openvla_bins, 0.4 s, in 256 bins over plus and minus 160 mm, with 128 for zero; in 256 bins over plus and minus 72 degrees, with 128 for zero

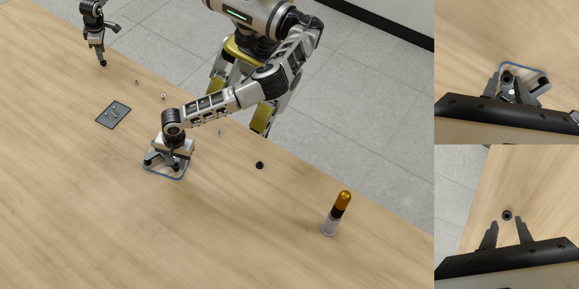R -446 -351 1701, -3 60 80, 5 80 -59, 37. L -130 61 1397, -3 60 80, -95 -25 16, 32. Base. Camera 1228, 2 -60 -80

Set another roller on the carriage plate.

128 139 143 128 128 128 85 129 114 110 128 128 128 75 128 128 128
